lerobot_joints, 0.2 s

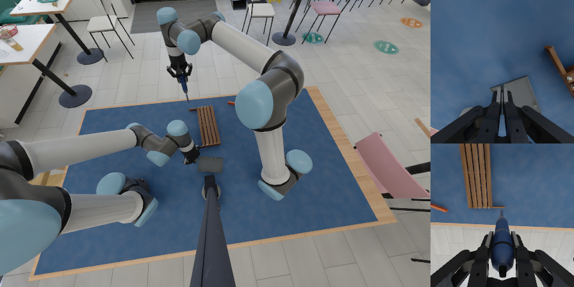R joints 33 32 59 91 90 31, 586 86 280, 0 0 -100, -5 100 0, 30. L joints 41 -6 141 132 79 -87, 180 74 69, -17 -12 -98, 79 -61 -6, 2. Camera -99 -8 843, 43 -6 -90, -13 -99 0
{"right_j1.pos": 33.3, "right_j2.pos": 31.9, "right_j3.pos": 58.6, "right_j4.pos": 90.6, "right_j5.pos": 90.0, "right_j6.pos": 30.6, "right_grip.pos": 35, "left_j1.pos": 41.1, "left_j2.pos": -6.5, "left_j3.pos": 141.4, "left_j4.pos": 132.0, "left_j5.pos": 78.7, "left_j6.pos": -86.9, "left_grip.pos": 2}

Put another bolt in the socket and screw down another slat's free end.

{"right_j1.pos": 33.3, "right_j2.pos": 32.0, "right_j3.pos": 58.4, "right_j4.pos": 90.4, "right_j5.pos": 90.1, "right_j6.pos": 30.6, "right_grip.pos": 0, "left_j1.pos": 33.5, "left_j2.pos": -9.3, "left_j3.pos": 143.1, "left_j4.pos": 127.6, "left_j5.pos": 76.5, "left_j6.pos": -86.7, "left_grip.pos": 0}
